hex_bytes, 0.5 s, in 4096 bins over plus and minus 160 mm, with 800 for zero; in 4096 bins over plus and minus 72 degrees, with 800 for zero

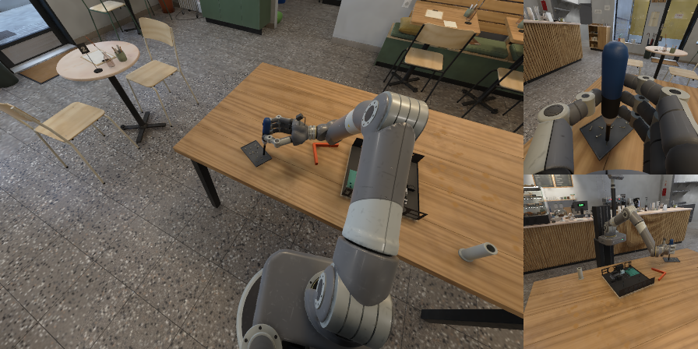R 27 632 645, -98 14 13, 13 -1 99, 26, tips 0 -24 175, 30 24 177, 0 25 177, -30 24 178. Base. Head 12 56. Camera 788, 0 83 56, 100 0 0

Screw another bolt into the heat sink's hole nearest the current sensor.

7D172570D98D8007D0EE6800800800800800800800800800800800800800800800800800
